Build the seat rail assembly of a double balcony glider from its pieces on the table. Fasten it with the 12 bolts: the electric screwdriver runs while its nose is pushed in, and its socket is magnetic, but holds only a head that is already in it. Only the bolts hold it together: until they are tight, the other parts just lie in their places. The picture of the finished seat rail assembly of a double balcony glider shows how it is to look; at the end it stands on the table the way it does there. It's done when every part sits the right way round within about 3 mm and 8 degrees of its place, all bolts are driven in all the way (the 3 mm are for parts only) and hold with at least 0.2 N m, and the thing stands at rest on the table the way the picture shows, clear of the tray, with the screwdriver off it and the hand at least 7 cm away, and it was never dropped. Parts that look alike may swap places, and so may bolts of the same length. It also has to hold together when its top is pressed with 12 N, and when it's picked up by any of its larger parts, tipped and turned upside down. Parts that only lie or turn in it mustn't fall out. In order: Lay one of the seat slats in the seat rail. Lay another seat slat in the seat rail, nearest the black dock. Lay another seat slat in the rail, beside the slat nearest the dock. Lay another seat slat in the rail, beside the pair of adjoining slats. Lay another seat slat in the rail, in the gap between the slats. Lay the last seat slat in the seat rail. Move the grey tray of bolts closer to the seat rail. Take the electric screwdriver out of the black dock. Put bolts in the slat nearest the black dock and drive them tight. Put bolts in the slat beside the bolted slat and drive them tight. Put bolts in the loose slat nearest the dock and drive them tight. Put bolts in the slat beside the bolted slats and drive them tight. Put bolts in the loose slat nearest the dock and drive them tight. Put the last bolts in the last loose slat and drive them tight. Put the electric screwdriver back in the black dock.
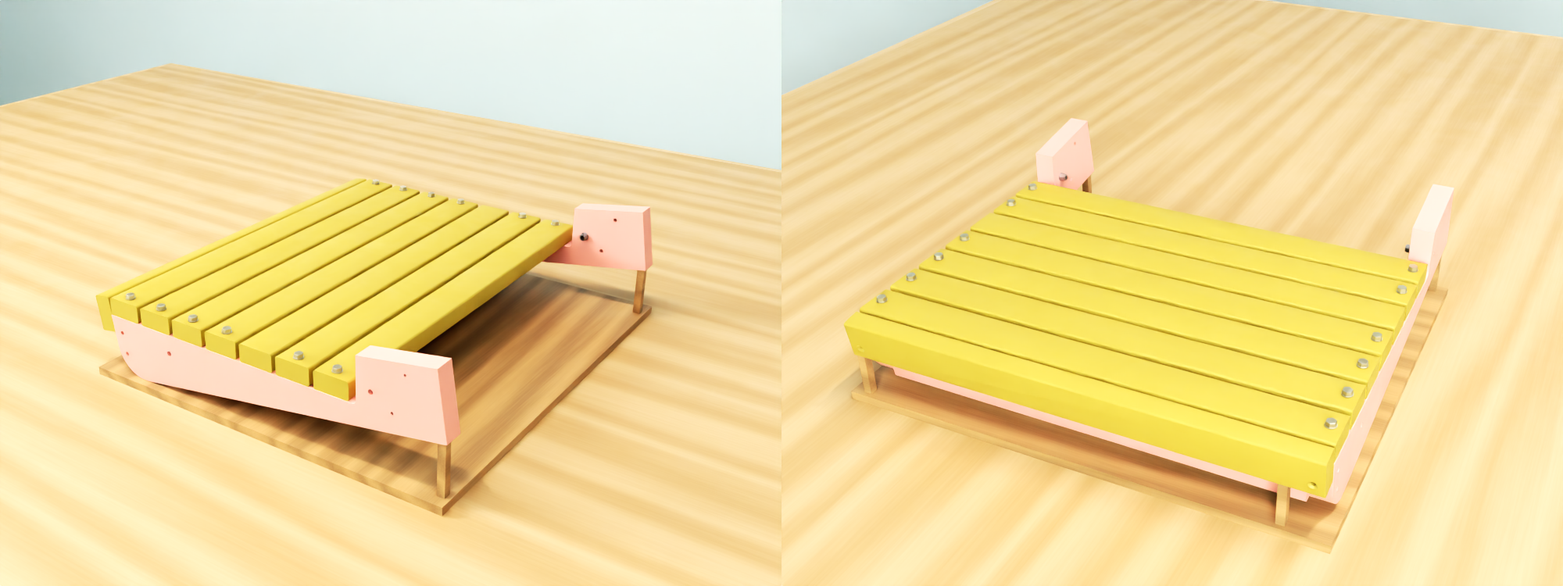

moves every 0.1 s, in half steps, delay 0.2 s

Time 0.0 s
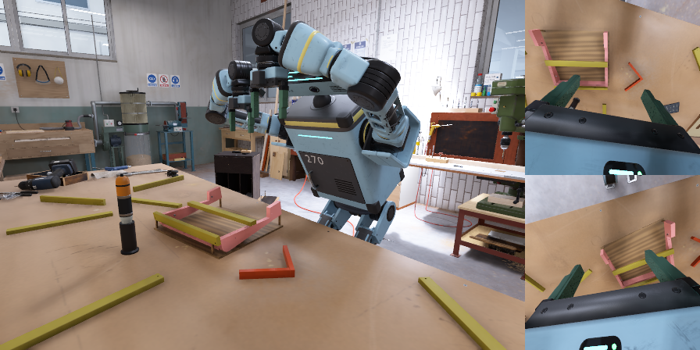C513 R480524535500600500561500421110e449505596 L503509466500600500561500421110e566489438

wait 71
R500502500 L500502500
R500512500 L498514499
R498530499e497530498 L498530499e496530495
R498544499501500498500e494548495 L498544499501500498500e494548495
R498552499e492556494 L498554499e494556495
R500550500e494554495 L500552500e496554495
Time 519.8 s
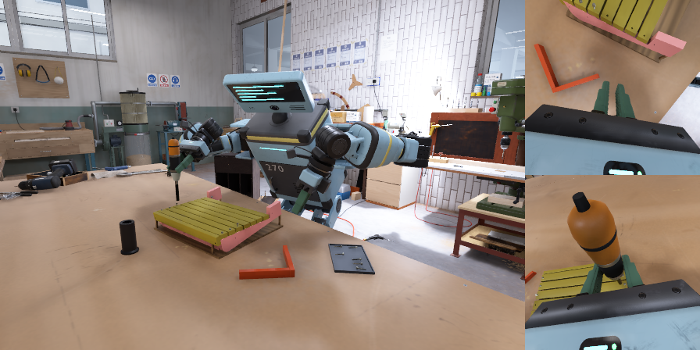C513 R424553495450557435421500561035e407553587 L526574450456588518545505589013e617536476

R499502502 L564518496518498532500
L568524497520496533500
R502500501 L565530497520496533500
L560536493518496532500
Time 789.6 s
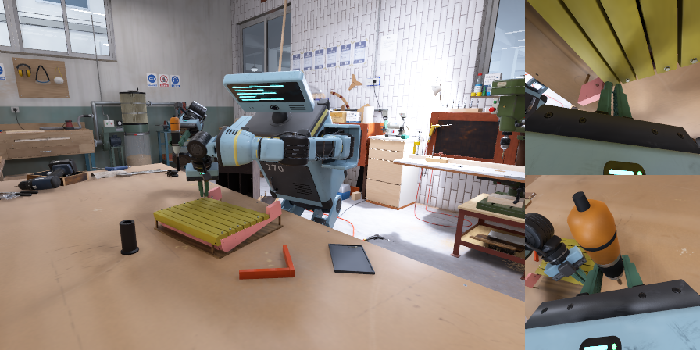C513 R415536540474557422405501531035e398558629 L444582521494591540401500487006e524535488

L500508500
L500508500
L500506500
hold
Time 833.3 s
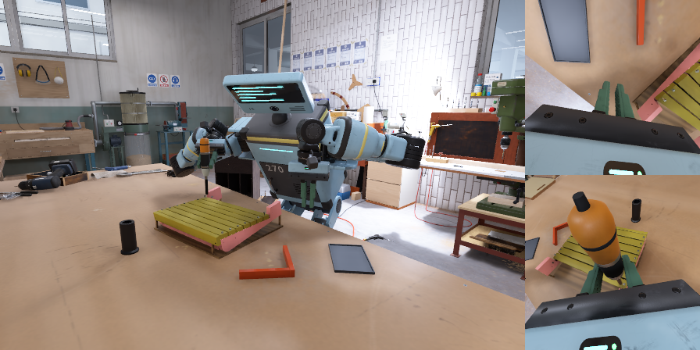C513 R446554519488556418401500514035e404568603 L531572457500600499405500530011e605535471

hold
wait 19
R497498500
R490498503
R488500506
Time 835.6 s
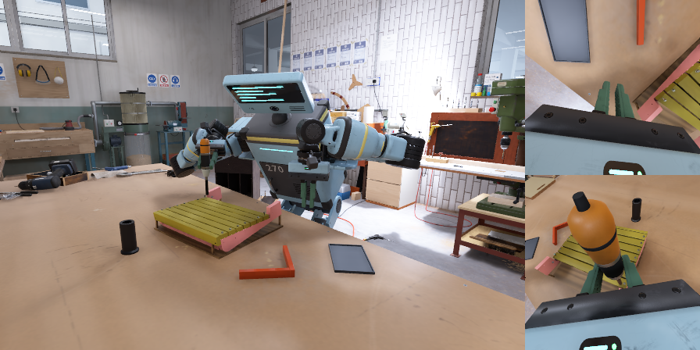C513 R446555519488556418401500514035e404569604 L531572457500600499405500530011e605535471

R489500504
R493500502
R496502502
hold
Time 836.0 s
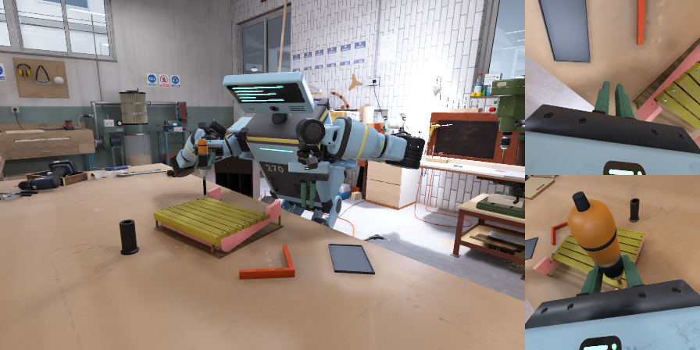C513 R444555519488556418401500514035e403569606 L531572457500600499405500530011e605535471

R499502502
hold
R502500501
hold
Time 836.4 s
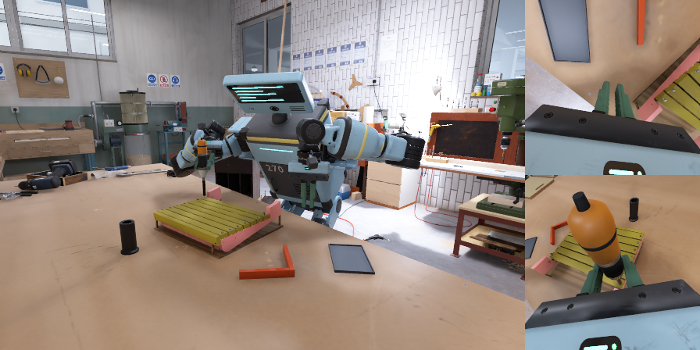C513 R444556520488556418401500514035e403569607 L531572457500600499405500530011e605535471

hold
R500500500
hold
hold
hold
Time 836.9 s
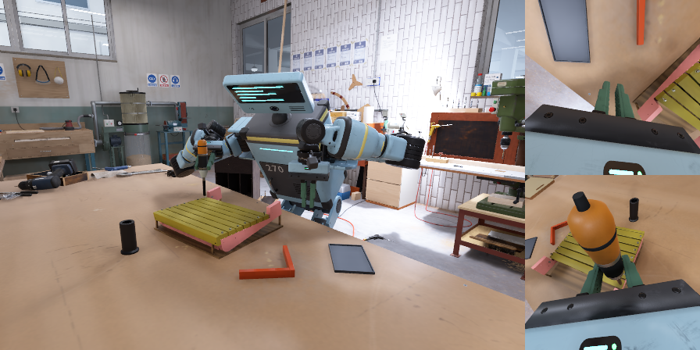C513 R444556520488556418401500514035e403569607 L531572457500600499405500530011e605535471

hold
hold
hold
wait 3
R500504500
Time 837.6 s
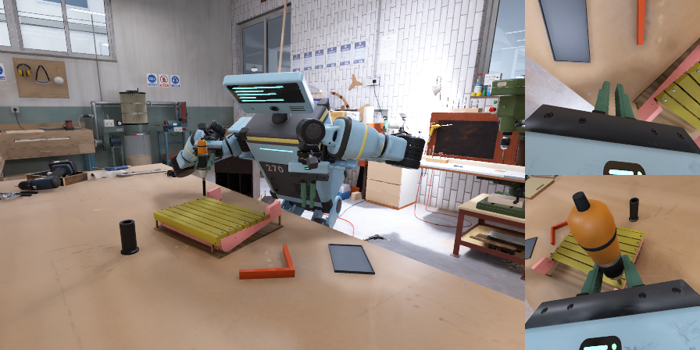C513 R444556520488556418401500514035e403569607 L531572457500600499405500530011e605535471

R500506500
R500508500
R500510500 L500500500
hold
